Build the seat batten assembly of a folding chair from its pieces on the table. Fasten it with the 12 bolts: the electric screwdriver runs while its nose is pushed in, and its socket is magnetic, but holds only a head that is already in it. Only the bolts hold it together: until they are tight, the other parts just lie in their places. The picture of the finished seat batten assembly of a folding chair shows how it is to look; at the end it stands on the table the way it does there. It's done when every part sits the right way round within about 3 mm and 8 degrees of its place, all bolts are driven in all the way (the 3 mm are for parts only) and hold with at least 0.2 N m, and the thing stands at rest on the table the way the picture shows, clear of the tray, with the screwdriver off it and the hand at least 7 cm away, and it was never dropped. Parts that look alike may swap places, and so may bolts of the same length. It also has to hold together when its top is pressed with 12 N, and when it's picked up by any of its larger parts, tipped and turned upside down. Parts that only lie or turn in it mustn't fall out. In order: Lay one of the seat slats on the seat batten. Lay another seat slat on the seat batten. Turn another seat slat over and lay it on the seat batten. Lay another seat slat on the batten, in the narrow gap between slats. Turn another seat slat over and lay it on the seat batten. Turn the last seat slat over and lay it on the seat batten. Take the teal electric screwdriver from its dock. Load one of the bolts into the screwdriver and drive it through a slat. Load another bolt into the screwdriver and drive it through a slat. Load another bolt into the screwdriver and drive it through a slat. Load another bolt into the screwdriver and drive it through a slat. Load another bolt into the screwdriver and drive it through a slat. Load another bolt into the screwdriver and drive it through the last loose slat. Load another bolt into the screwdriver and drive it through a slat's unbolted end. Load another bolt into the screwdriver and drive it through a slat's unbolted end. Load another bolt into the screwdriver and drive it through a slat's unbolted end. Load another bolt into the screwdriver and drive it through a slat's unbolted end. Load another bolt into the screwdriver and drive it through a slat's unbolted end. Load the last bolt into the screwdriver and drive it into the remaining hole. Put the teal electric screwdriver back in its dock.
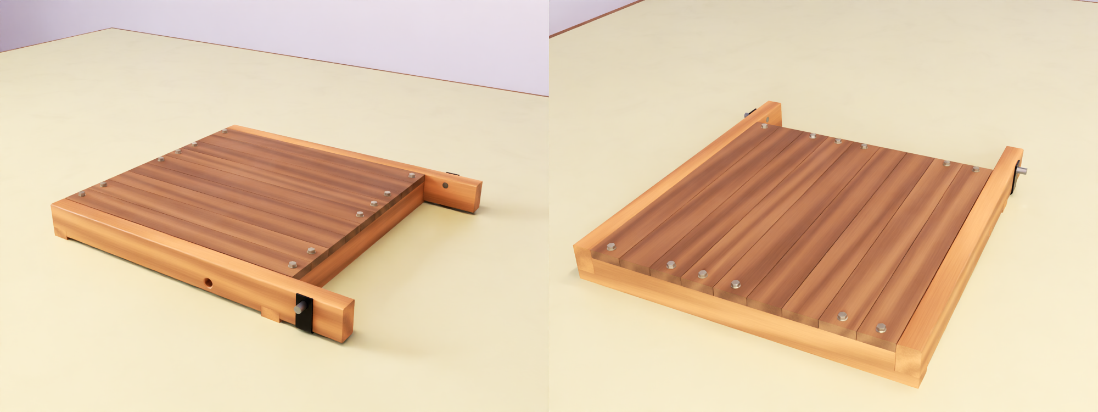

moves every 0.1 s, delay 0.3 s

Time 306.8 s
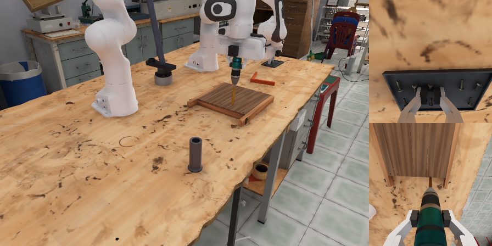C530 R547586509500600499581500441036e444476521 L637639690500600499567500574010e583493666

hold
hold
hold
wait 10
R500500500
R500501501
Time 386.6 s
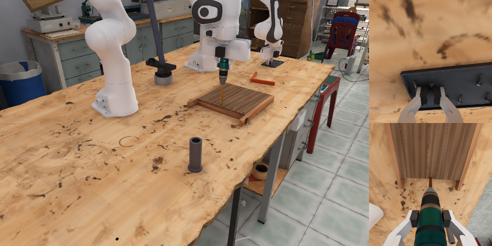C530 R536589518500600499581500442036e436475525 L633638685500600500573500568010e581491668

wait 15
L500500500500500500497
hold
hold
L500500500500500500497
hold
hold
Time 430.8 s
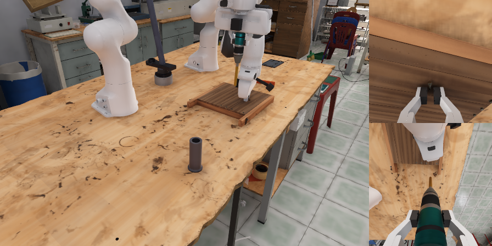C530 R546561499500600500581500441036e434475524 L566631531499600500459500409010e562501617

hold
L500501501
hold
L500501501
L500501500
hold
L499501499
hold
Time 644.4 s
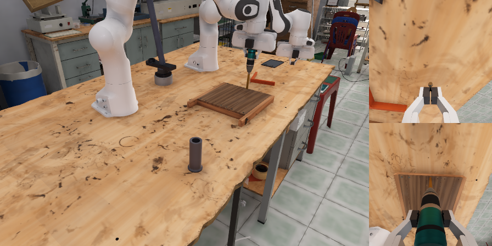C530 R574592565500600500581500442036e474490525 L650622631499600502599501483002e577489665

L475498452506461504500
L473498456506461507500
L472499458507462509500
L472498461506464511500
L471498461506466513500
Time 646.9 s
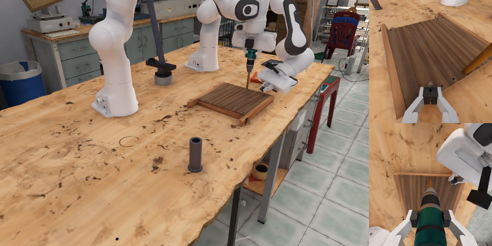C530 R574592565500600500581500442036e474490525 L588628551420550466461499592002e591511636

L500503500
L500503501
L500504501
hold
hold
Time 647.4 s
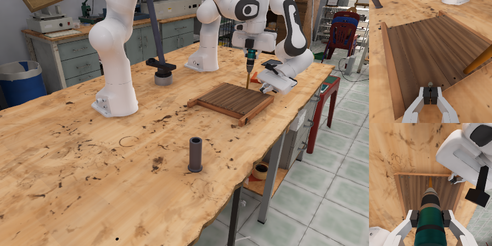C530 R574592565500600500581500442036e474490525 L588629551421550465459500591002e591511636

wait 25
R499504500
R499498500
R499491500
R499482500
R500472501 L500502501
R503461500 L501495501
R506456498 L501485500
R515454491 L503471497500503502500
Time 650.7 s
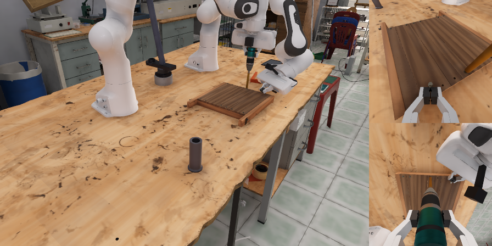C530 R573589565500600500581500442036e472489525 L588629551421550465460500591002e591511636

R523458484 L506465494499506505500
R526468481 L511473490498512510500
R523477484 L513485489497517515500
R516486489 L510493496498521519500
R510490492 L507493505498520519500
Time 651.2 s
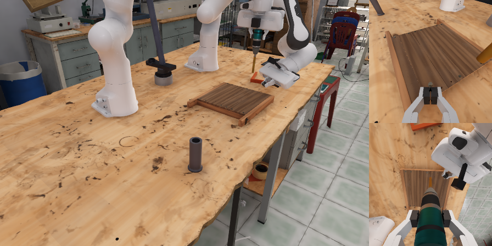C530 R579568562500600500581500442036e468486524 L589619550418548468463499593002e589507637

R505495496 L501493514498520518500
R502498498 L496492519497518516500
L488490517498514513500
L483487513499509508500
L484489507500505504500
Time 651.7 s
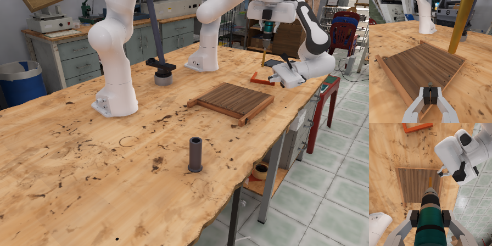C530 R586561556500600500581500442036e472489523 L593613550402521497496497600002e598527632

L489492503
L494497501
hold
hold
hold
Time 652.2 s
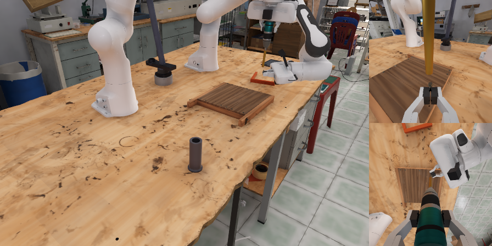C530 R587561556500600500581500442036e472489523 L587608556401509511511499599002e598528631

L499500501
hold
L500500500
hold
hold
hold
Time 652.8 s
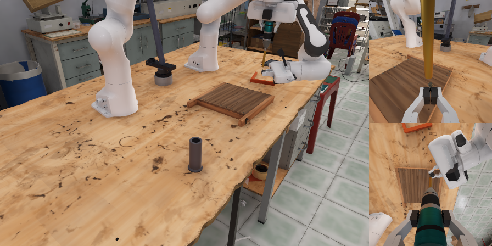C530 R587561556500600500581500442036e472489523 L586607556401509511511500599002e598528631

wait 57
L500499499
L499497499
L499494499
L499491499
L500491499
L501493500
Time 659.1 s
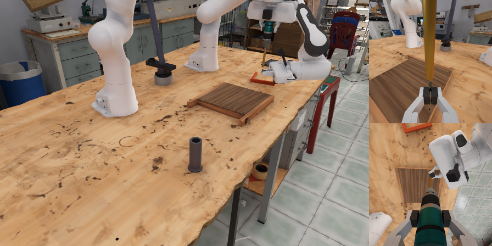C530 R587561556500600500581500442036e472489523 L586607556401509511511500599002e598528631

L502496500
L502498499
hold
L501499501
R499501500500500501500 L499498503
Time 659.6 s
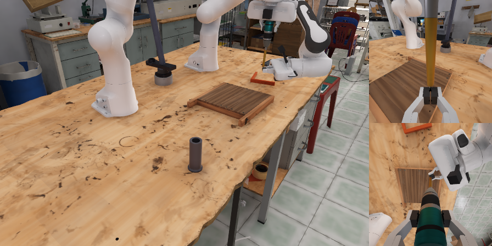C530 R587560556501600500581499442036e472489523 L586604556401509511511499599002e597525632

L498498503
L497497501
L497498499
L498497497
L500498497
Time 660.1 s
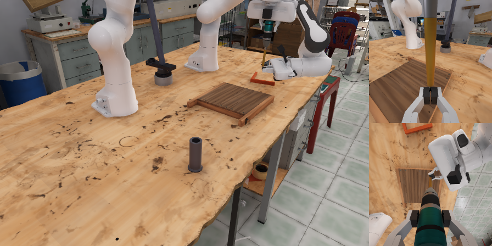C530 R586560556500600501581500442036e472489523 L586603556401509511511499599002e597525632

L502498498
L503498499
L503497501
L502498503
L501498503
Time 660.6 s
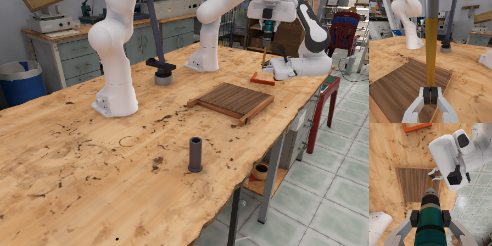C530 R587560556500600500581500441036e472489523 L586603555401509511511500599002e597525632

L499497500
L499496499
L499496499
L500496500
hold
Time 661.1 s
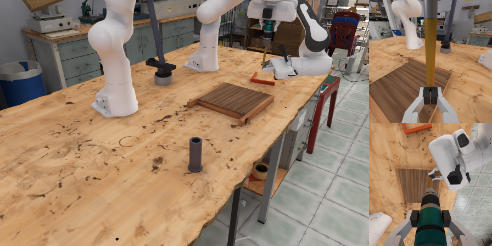C530 R587559556501600500581500442036e472489523 L586602556401509511511499599002e597524632

L500500500500499500490
L499504500
L499504500500500501504
hold
L500501501500500500500
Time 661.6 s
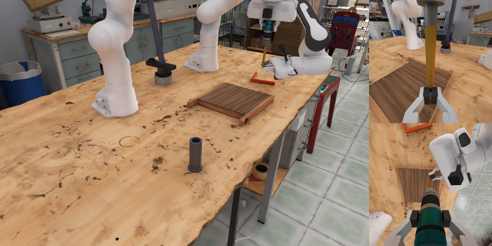C530 R586560556500600500581500442036e472489523 L586602556401509510510499599001e597524632

L500500501500500500504
R501499500
L500500500500500500500
hold
hold
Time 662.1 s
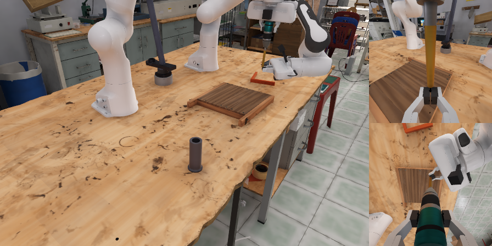C530 R586561556500600501581501442036e472489523 L586603556401508510510500599002e597525632

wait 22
L499501500500500500514
L499501500500500500508
hold
hold
hold
hold
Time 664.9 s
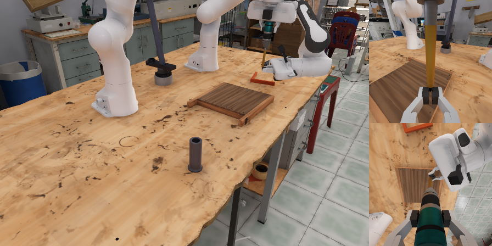C530 R587561556500600500581500441036e473489523 L586603556401508510510500599010e597525632

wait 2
L503501500
L511503499
R499498500 L520506501501499499500
R497497501 L530509507504495498500
R494502502 L533510519509490497500
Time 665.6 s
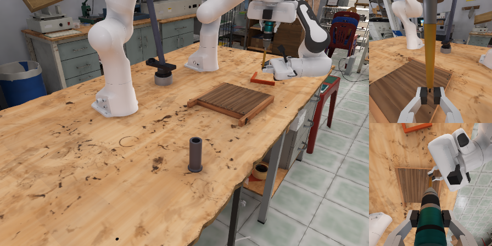C530 R587561556500600500581500441036e472489523 L586603556401509510510500599010e597525632

R489519505 L527509535515483496500
R485535507 L518506545519479495500
R483541509 L513506551521477494500
R486537508 L512507552522477493500e484455533
R491532506 L513506553521477492500
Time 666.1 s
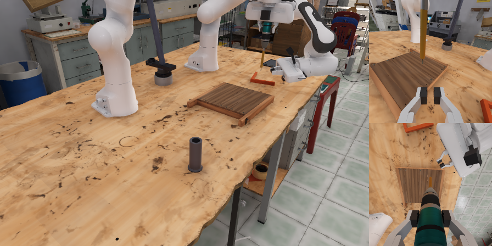C530 R584563557500600500581500441036e471488523 L599607563401512498497487599010e600525637

R497526503 L513506553521478493500
R500518501 L512508553521478493500
R500511500 L513509553521478493500
L513507552521478493500
L514506553521478493500
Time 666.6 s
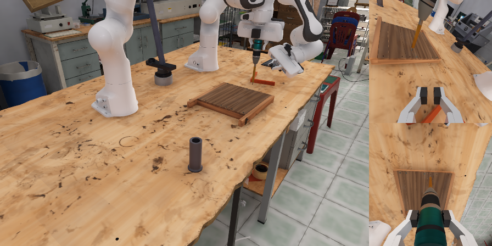C530 R579582560500600500581500442036e472489524 L606611590411530466455454577010e591503653

L514507553521478493500
L513508553522478493500
R500499501 L512508551522478493500
L512507551522478493500
L511507553522478493500
